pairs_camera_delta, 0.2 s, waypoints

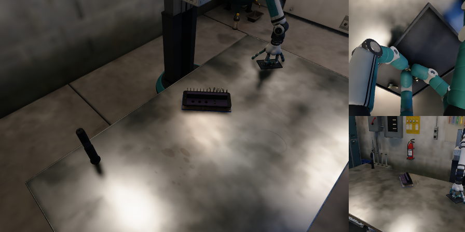R 641 -365 1570, 1 64 76, -15 76 -64, 9, tips 0 -12 131, 101 -33 139, 9 10 131, -8 10 131, -100 -33 139. Base. Camera 973, -1 -65 -76

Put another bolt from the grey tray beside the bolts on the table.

position x=+0 y=-3 z=-3 rotation rx=-0.2 ry=-0.1 rz=+0.1 grip=-3 thumb thumb_x=+0 thumb_y=+1 thumb_z=+0 index index_x=-5 index_y=+2 index_z=+3 middle middle_x=-2 middle_y=-1 middle_z=-1 ring ring_x=+1 ring_y=+0 ring_z=-1 little little_x=+4 little_y=+1 little_z=+3 | base forward=+0 left=+0 turn_left=+0.0
